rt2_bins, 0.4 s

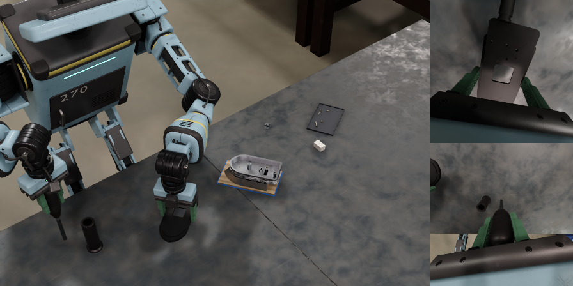R 518 -299 1042, 0 0 -100, 23 -97 0, 35. L 584 14 832, 0 0 -100, 77 64 0, 82. Base. Camera 1577 -494 2164, -61 40 -69, 58 81 -4

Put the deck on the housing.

0 128 128 128 128 128 126 255 124 114 135 128 127 34 89 128 128 128
